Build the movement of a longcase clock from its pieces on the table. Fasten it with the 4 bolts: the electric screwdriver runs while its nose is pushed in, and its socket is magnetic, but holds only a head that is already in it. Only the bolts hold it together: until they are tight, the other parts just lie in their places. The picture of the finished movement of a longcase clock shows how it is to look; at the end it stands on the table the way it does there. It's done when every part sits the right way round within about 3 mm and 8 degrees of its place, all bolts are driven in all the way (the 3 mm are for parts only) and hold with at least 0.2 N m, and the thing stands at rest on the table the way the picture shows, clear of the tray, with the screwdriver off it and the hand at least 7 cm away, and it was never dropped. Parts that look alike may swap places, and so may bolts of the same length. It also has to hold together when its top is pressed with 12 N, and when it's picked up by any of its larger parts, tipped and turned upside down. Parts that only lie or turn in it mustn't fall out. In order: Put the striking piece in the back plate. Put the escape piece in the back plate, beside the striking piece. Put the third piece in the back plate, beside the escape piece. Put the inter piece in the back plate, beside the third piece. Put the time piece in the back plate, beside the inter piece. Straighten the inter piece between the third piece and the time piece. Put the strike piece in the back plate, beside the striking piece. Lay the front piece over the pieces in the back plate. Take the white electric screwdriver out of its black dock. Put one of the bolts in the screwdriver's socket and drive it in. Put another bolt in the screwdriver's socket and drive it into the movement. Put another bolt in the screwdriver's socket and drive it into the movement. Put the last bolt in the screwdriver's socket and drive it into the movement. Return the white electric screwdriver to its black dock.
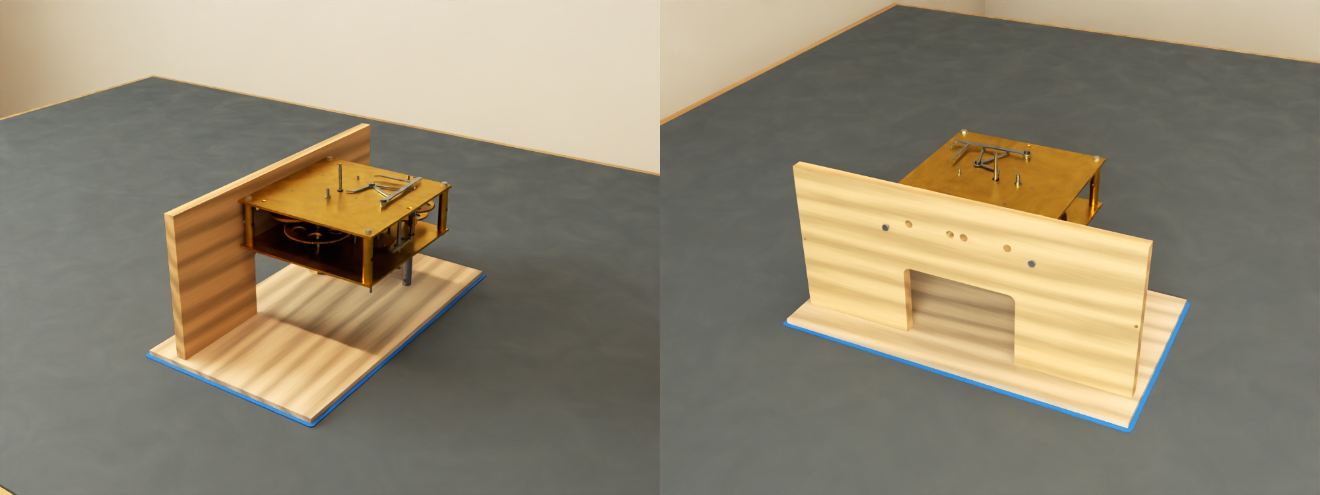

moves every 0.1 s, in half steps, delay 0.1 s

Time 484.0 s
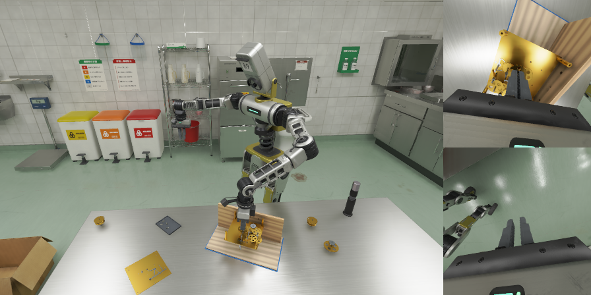C527 R436657591500600500400500508013e457621657 L522696441498600501518499598002e583611465

hold
L498500501502496499500
L498500501502492499500
hold
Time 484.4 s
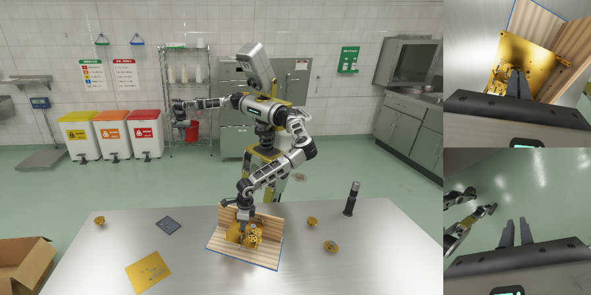C527 R436657591500600500400500508013e457621657 L521696441499600503518497598002e582611465

L500500500500502500500
L500500500500504500500
hold
hold
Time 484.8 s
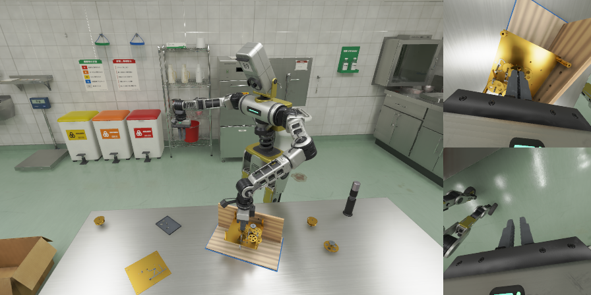C527 R436657591500600500400500508013e457621657 L521696441499600504518497598002e582611465

hold
hold
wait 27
L500500500498504504500
L499500503496508505500
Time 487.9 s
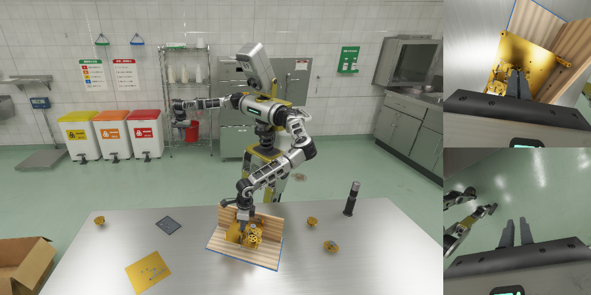C527 R436657591500600500400500508013e457621657 L521696441499600503518497598002e582611465

hold
L498500501498502501514
L498500501500500500506
L500500500
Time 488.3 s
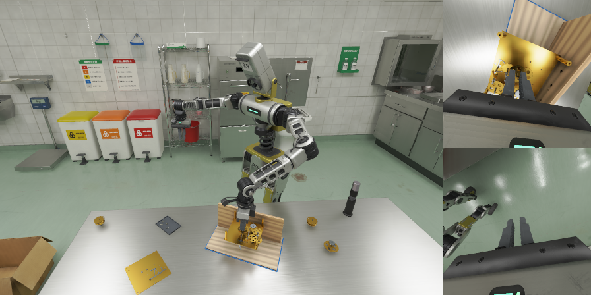C527 R436657591500600500400500508013e457621657 L521696441497600501521500598012e584611465

hold
hold
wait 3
L500498500
L500490500
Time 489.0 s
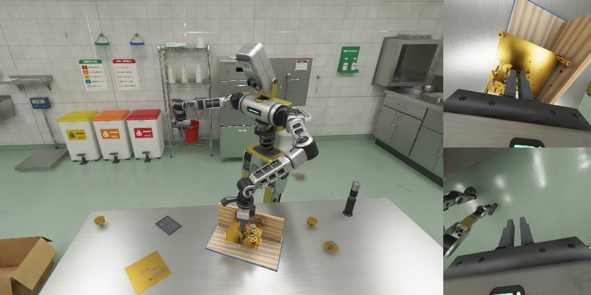C527 R436657591500600500400500508013e457621657 L521696441497600502521499598006e584611465

L500482500
L501478502
L501472502
L501458502
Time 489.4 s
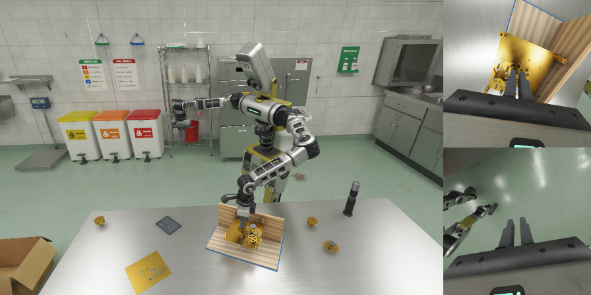C527 R436657591500600500400500508013e457621657 L522692442497600502521499598006e585610465

L500448500
L500454500
L502468499e507482500
L500484500
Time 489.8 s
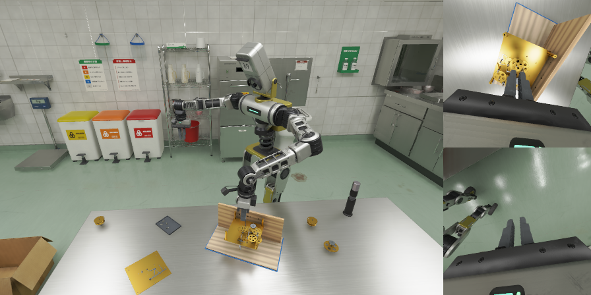C527 R436657591500600500400500508013e457621657 L522682441497600501521499598006e588606464

hold
hold
hold
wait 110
R496500500500504500504 L501496502
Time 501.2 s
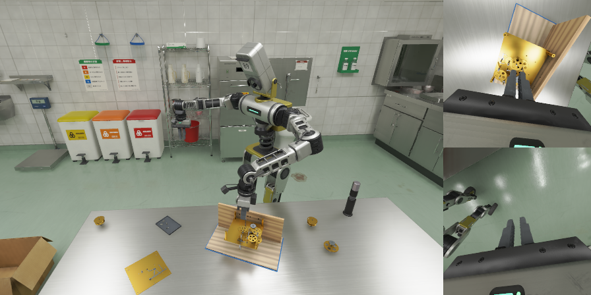C527 R436657591500600500400500508013e457621657 L522681441497600502521499598006e588605464

R480502502500514500500 L501486513
R461508505500528500507 L501474529500502500500
R438518509500546500500 L503460547499502498500
R423526512500556500507 L501448560499502498500
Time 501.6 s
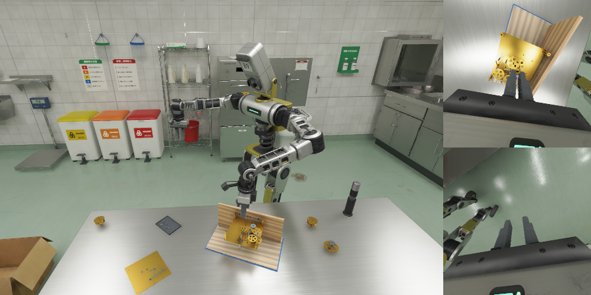C527 R432658591500600500402500520024e457622657 L522678445497600502522499598006e590603465

R422528510500558500500 L500442566501504497500
R429524510500554500503 L501440567501504497500
R446516507500540500500 L502446564500502496500
R465508505498524501500 L502454557501502497500e502476503
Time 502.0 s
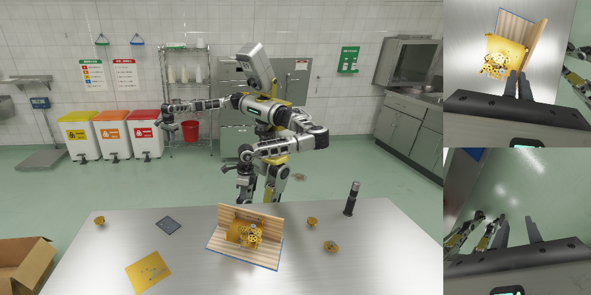C527 R415664594501600500419501558034e455623652 L522666459498600501524500597006e594599465

R484504500499510503500 L502466541501502497500
R496500500501504502500 L501478525
L500490512
hold
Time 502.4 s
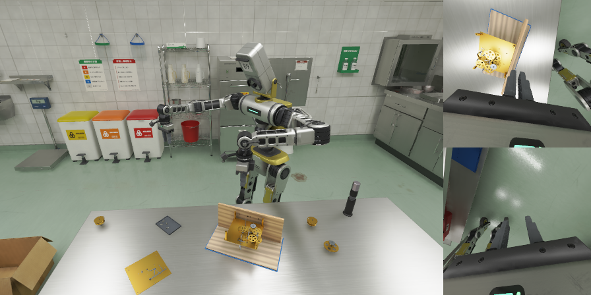C527 R410665594501600499426501567034e455624650 L522658468500600500525500597006e594595466

hold
hold
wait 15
R501496497 L502494499 B498500505
R500496484500496500500 L511494496500498500500 B492500516
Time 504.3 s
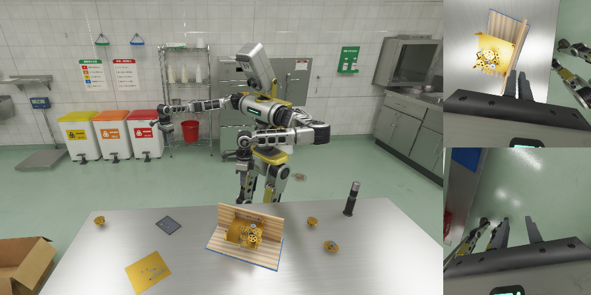C527 R410665594501600500426501567034e455624650 L522657468500600501525499597006e594595466

R502496464500492500500 L530498491500494500500 B486500530
R506498448500490500500 L546500486501490502500 B480499543
R508498439500490500500 L550500486501488502500 B474499554
R510500443500490500500 L549500492500490500500 B470498563
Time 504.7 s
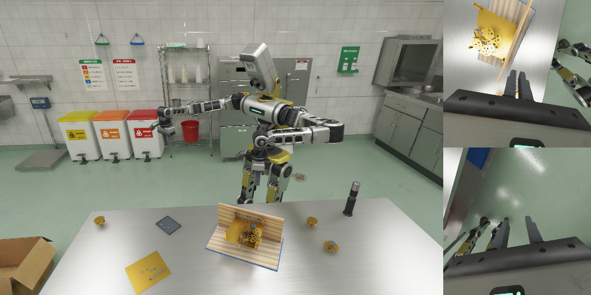C527 R416664577501600500418501557034e454624637 L543657467500600501512499599006e615597473

R512498453499492503500 L544498495500492500500 B468498569
R512498465499494503500 L531498498500494500500 B467498572
R508500479500496500500 L519500500499496498500 B467498571
B468498568
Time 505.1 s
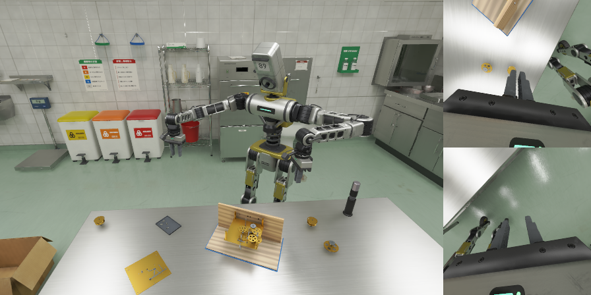C527 R437664545501600500406501533034e459624612 L589657474499600501485499599006e657599499

R494500506 L494500501 B471498562
R489500516498502501500e492494521 L483500499500502500500 B475498553
R482502527500506500500 L471500494500506500500 B480499542
R473502537500508500500 L462500491500508500500 B486500530
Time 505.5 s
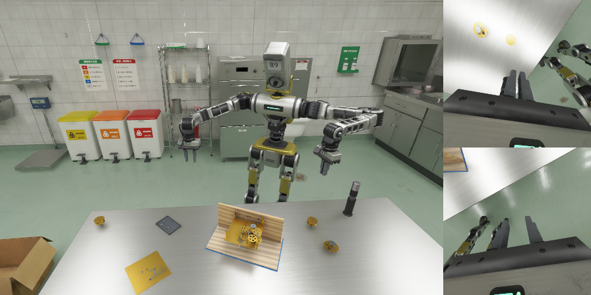C527 R458664530500600500401500514034e467623600 L621657489500600500466499594006e683599526

R469502545499510498500 L453500488500510500500 B493500516
R464502550499512498500 L450500486500512500500 B499500506
R469502542500510500500 L456500489500510500500 B502500507
B503500515
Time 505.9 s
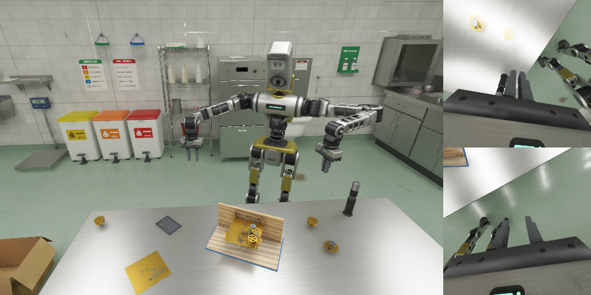C527 R458664536501600499401501515034e465623606 L621657493499600500468500595006e683597529

R508500490502498499500 L510502501500498500500 B504500524
R519498474502494499500 L526502505500494500500 B505500533
R521500469500492500500 L530500507500492500500 B506500540
R522500470500492500500 L530500510500494500500 B507501547
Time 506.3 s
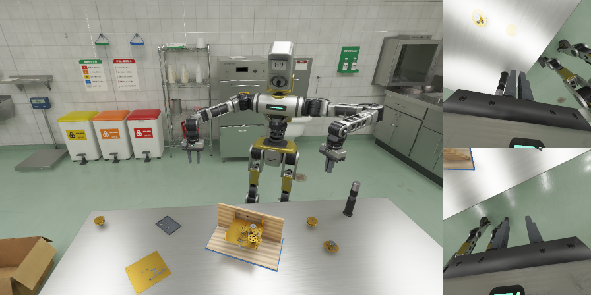C527 R463664525501600500400501508034e466623595 L629657493500600500461500592006e688597534

R524500474500494500500 L528500511500494500500 B508501553
R525500476498494501500 L528500511500494500500 B509500560
R522500478498494501500 L523500512500494500500 B511500565
R519500481500496500500 L519500512500494500500 B512501569
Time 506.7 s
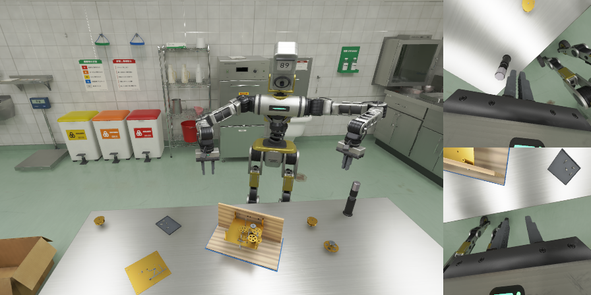C527 R485664497501600500401501487034e474623567 L654657501500600500443500582006e704599553

R521500485501496502500 L516500511 B512501573
R519500489500496500500 L514500512500496500500 B512501577
R515498491500496500500 L512500512500496500500 B512501579
R512498493 L507500508 B512501580
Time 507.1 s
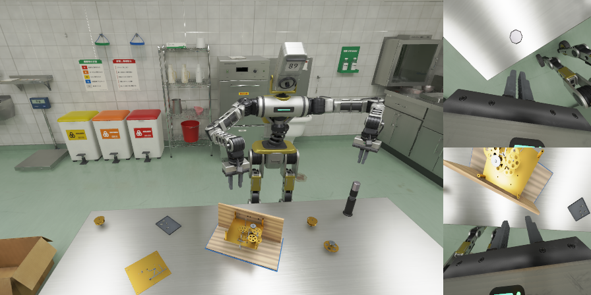C527 R519664469501600501408501462034e492623534 L680657517499600500423500564006e716600580

R510500497 L505500504 B513501580
L502500503500498500500 B513501580
B513501579
R498500501 B512501577
